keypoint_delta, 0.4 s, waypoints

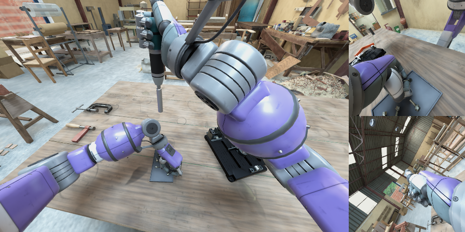R -99 11 282, -97 -16 18, 20 -10 97, 0, tips 54 100 78, 22 35 61, 5 32 59, -11 29 56. L -18 513 205, -8 98 -18, -91 0 41, 4, tips 18 -33 106, 18 -61 108, 6 -43 74, -10 -40 66. Base. Head 10 42. Camera 515, 0 67 74, 100 0 0

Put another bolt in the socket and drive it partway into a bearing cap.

R500500500501501501501501501t500500500i500502498m500504498r500503497 L500500500504500498495500501t500494498i501506498m500500497r500500498 B500500500
